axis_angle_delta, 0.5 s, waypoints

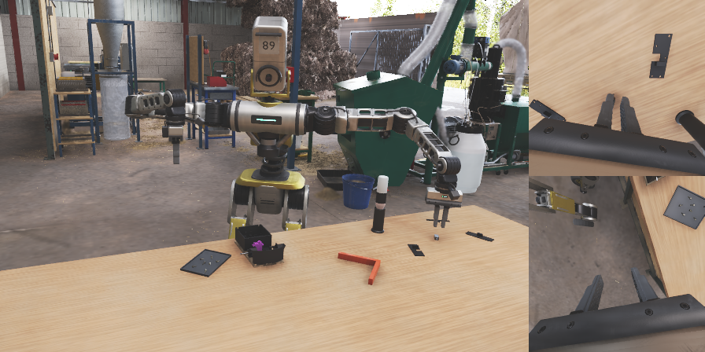R 345 -277 262, 0 0 -100, 94 35 0, 50. L 270 641 75, 0 -1 -100, -10 -99 1, 14. Base. Camera 1775 252 643, -95 -14 -28, -16 99 3

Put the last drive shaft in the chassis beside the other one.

right position: 0.0 0.0 0.0
left position: -1.1 0.4 -2.8; rotation: 0.71 -0.05 0.70 0.7
base: 0.0 0.0 0.0
